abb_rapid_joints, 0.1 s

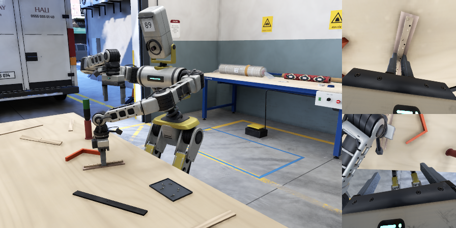R joints 104 16 -82 93 -76 101 -101, 404 -12 1044, 1 0 -100, 0 -100 0, 110. L joints 79 7 -99 58 86 -76 19, 530 35 779, 0 0 -100, 54 84 0, 13. Torso joints 365. Base. Camera 1305 1023 1306, -77 -59 -24, -61 79 -1
T_ROB_R: MoveAbsJ [104.1,16.3,-81.9,93.3,-75.8,101.1,-100.7], vmax, fine, tool0;
T_ROB_R: g_MoveTo 110.0;
T_ROB_L: MoveAbsJ [79.1,7.5,-98.6,57.8,86.1,-76.0,19.0], vmax, fine, tool0;
T_ROB_L: g_MoveTo 13.1;
Set_torso [364.6];
Set_base [0.0,0.0,0.0];

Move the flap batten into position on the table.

T_ROB_L: MoveAbsJ [79.5,7.7,-98.4,58.3,86.2,-76.4,19.2], vmax, fine, tool0;
T_ROB_L: g_MoveTo 0.1;
